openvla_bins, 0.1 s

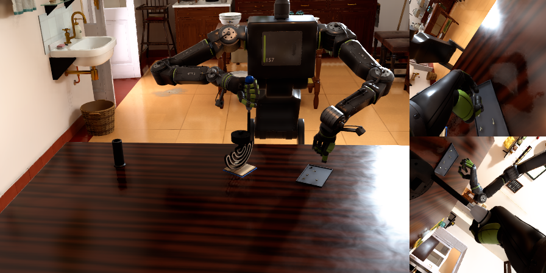R 166 -122 1593, 9 47 -88, 99 5 13, 0, tips 35 63 103, 20 36 69, 5 35 69, -9 31 66, -21 29 63. L 441 97 1686, -17 94 30, -27 25 -93, 0, tips 17 -36 106, 19 -58 108, 7 -44 74, -10 -40 66, -22 -39 60. Base. Camera 828, -4 -92 -40

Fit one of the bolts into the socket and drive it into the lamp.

128 128 127 128 128 128 0 128 128 128 128 128 128 128 128 128 128 128 127 128 128 128 128 128 128 128 128 128 0 128 128 128 128 128 128 128 128 128 128 128 128 128 128 128 128 128 128
